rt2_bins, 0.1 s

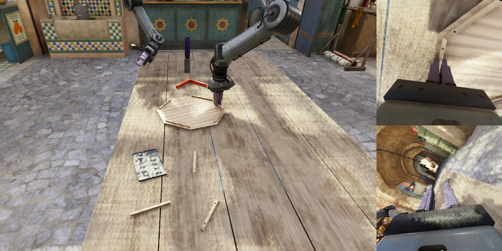R 258 -197 183, 87 50 0, 29 -50 -82, 26. L 143 214 28, 0 0 -100, 85 -52 0, 8. Base. Camera 1108 771 595, -67 -51 -54, -61 79 1

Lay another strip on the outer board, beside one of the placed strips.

0 128 128 128 128 128 128 183 128 127 126 128 128 128 255 128 128 128
